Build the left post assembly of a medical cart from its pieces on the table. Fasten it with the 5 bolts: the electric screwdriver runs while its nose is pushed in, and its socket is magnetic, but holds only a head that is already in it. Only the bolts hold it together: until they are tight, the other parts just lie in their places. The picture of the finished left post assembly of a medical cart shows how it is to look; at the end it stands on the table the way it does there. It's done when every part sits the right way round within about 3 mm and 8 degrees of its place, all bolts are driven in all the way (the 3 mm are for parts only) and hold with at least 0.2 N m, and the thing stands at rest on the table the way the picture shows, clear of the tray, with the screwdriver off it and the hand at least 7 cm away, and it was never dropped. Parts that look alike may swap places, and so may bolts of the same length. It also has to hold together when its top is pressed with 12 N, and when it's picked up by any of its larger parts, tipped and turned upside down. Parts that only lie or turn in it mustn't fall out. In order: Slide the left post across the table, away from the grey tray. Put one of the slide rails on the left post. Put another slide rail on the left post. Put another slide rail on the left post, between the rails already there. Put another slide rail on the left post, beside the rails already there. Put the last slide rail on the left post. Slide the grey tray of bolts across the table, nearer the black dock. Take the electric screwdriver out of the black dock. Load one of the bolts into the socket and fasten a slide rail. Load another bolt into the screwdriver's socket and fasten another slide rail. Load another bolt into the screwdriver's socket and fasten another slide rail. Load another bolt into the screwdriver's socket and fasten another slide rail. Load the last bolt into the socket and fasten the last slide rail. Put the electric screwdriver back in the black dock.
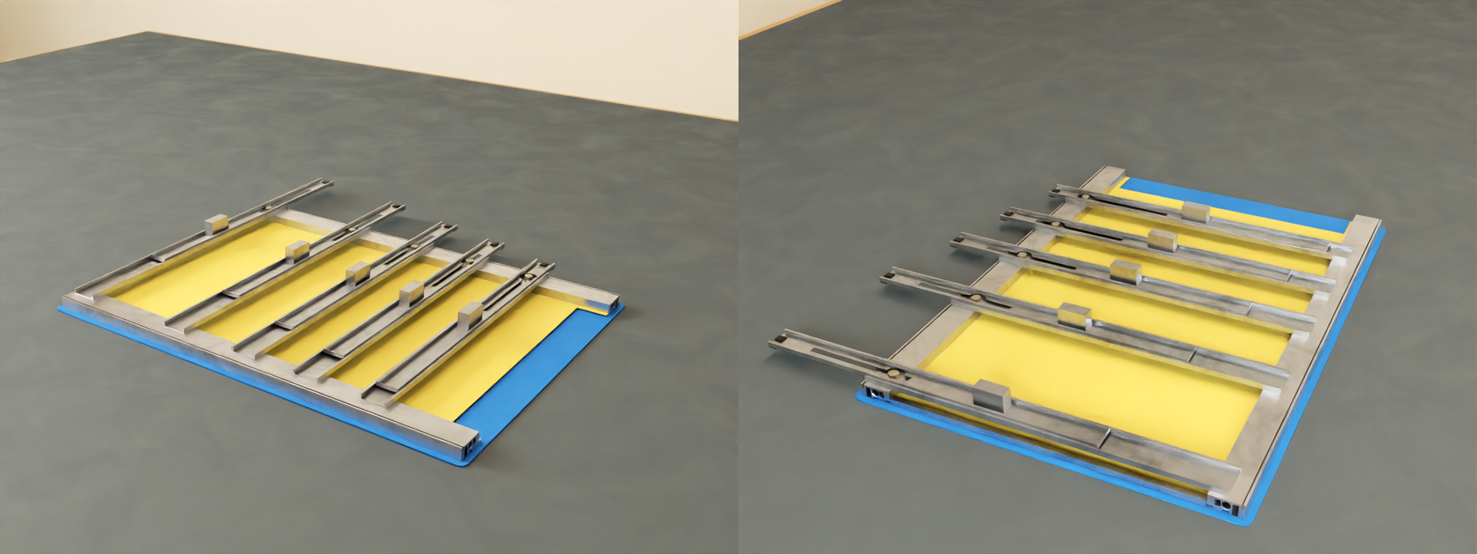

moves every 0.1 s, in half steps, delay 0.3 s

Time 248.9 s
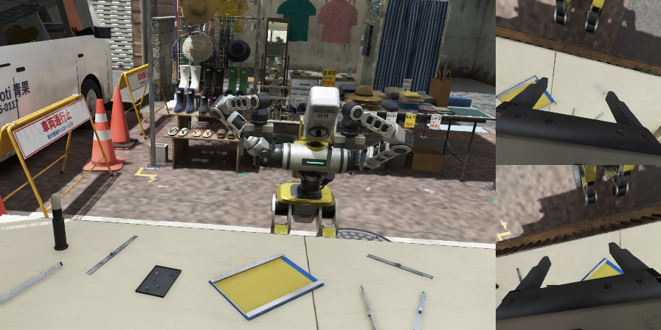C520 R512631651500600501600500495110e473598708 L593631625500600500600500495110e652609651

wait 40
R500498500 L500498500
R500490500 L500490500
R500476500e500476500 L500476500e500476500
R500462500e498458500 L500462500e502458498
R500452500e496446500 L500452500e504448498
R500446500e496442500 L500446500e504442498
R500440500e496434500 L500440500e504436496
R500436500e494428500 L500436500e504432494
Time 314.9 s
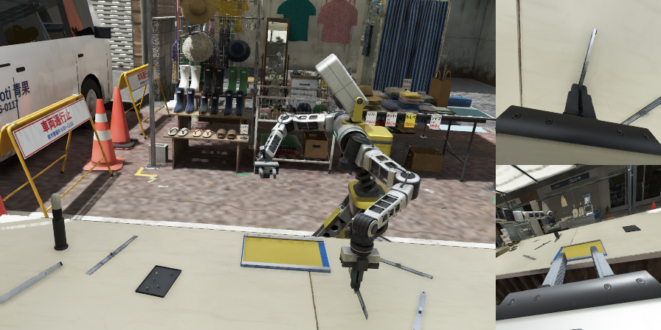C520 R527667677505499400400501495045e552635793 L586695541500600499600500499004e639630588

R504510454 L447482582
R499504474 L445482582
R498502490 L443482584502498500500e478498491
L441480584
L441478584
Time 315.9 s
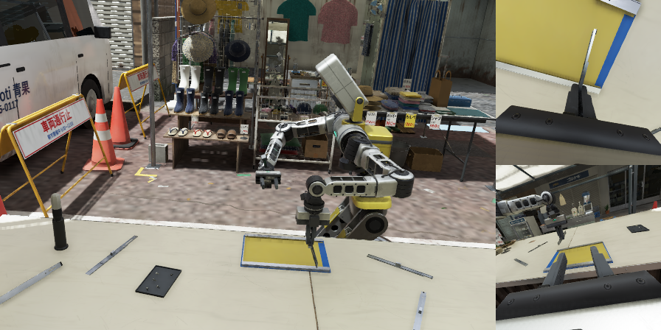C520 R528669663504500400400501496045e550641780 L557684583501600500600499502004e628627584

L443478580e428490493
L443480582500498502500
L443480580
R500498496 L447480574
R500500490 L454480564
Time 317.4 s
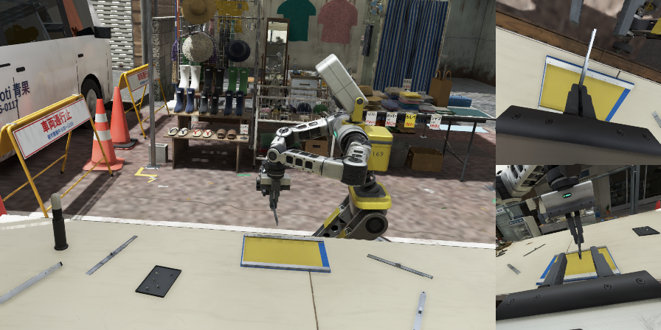C520 R528670643504500400400501496045e550643761 L529673622500600500600500504004e591619585

hold
hold
R500500500500500500460
R500500502500500500460
R500500500500500500462
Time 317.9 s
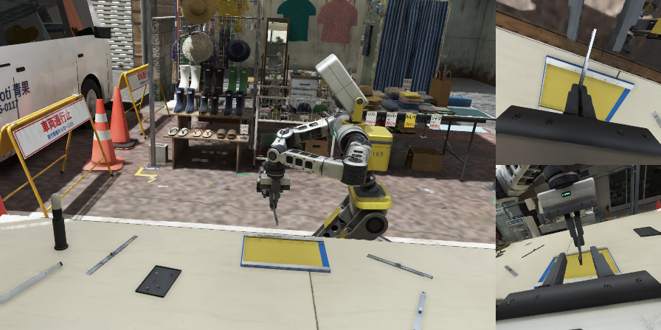C520 R529670641504500400400501496045e550644759 L529673622500600500600500504004e591619585

hold
hold
hold
L498500500
hold
hold
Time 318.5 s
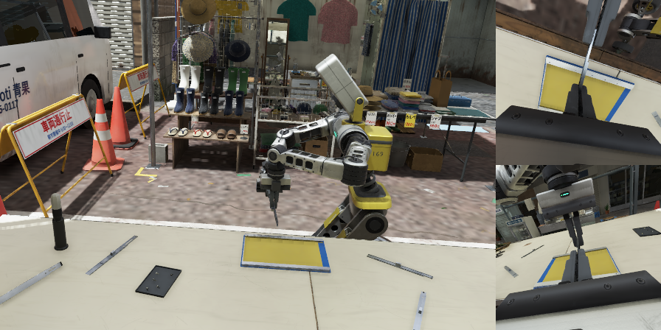C520 R528670641503501400400502497002e550644759 L529673622500600500600500504004e591619585

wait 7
L500500500500500500540
L500500500500500500540
L498500500500498500540
L500500500500498500513
R500500502498500508500 L500500500
R500500500497500524500e500500500
R498500500499500542500 L498498502
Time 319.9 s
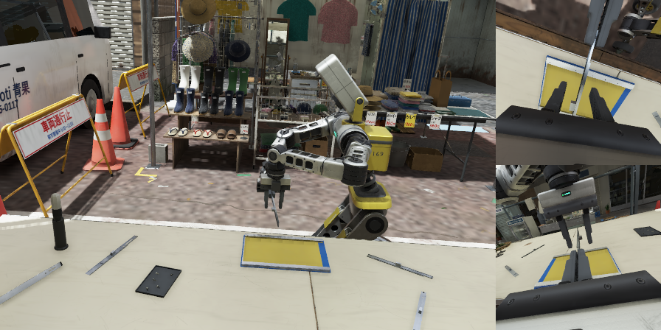C520 R529670641504501400400501496002e550644759 L529673622500600500600500505046e591619585

R500498500498500562500
R500500500497500576500e514540508 L500498500502500500500
R500500500497500582500e522554507
R498502500495500584500e524552505 L500500500
R498502500495500582500e522548499
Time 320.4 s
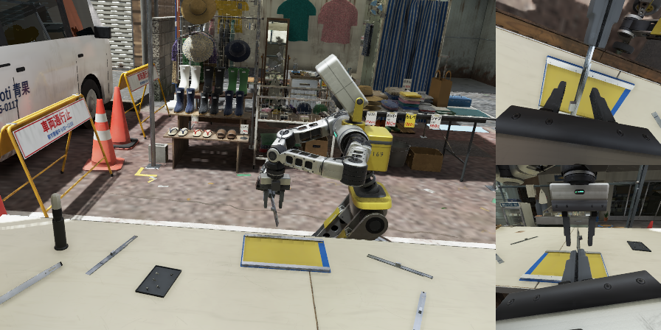C520 R529670641504500400410456496002e552648760 L529673622500600501600500505046e591619585

R500500498497500578500e524546497
R500500500497500574500 L500498500
R502500500496500568500 L500498502502500500500
R502500498496500558500 L500498502
R500500498498500546500e547558474 L500498500
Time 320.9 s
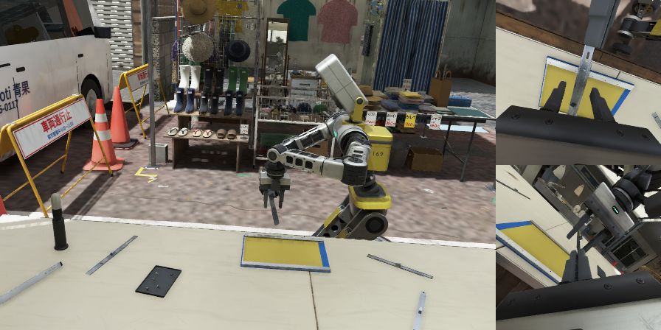C520 R529670641504500400458409498002e558660760 L529673622500600501600500505046e591619585

R498502500499500528500e535538479 L500498500
R498504502500502510500
hold
hold
hold
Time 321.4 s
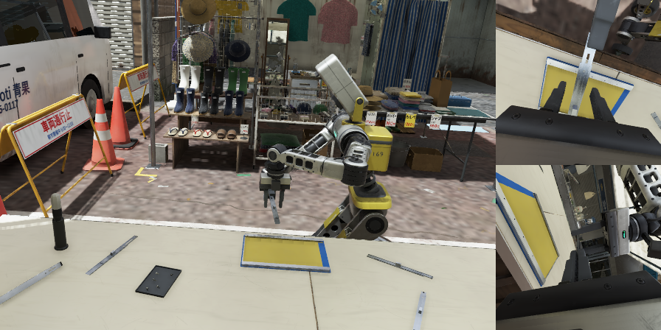C520 R529670641504499400499400500002e566671756 L529672622500600502600500505046e591619585

L500500500500500500460
L500500500500500500460
L500500500500500500460
L500500500500500500491
L500500500500500500491
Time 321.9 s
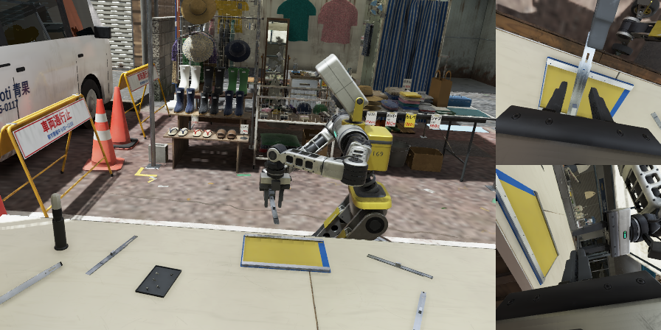C520 R529670641504500400499400500002e566671756 L529672622500600502600500505018e591619585

L500500500500500500491
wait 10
R500500500500500500538
hold
hold
hold
hold
R500500502
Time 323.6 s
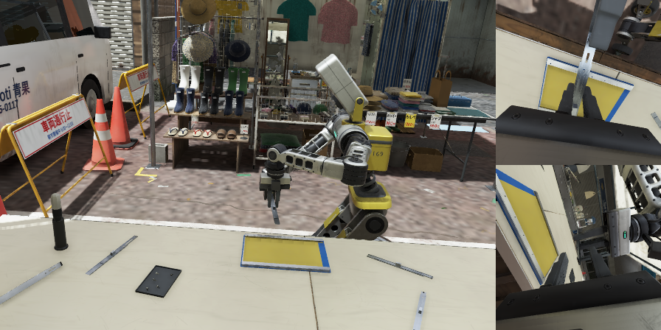C520 R529670641504500400499400500040e566671756 L529672622500600502600500505018e591619585

R500500506
R499500520
R501498536
R500498554e510516544
R498498566
R496498568
R498498560
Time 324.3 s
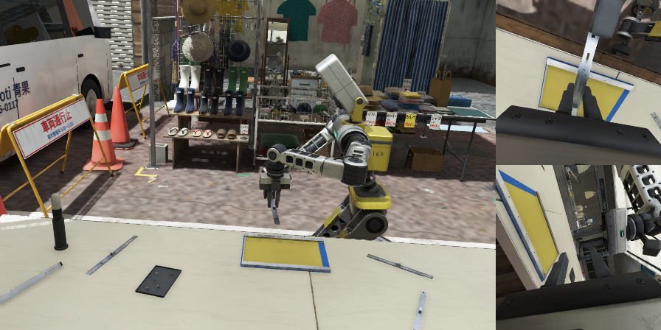C520 R529670646504500400499400500040e567673763 L529672622500600502600500505018e591619585

R500500546
R501500532
R499500516
hold
hold
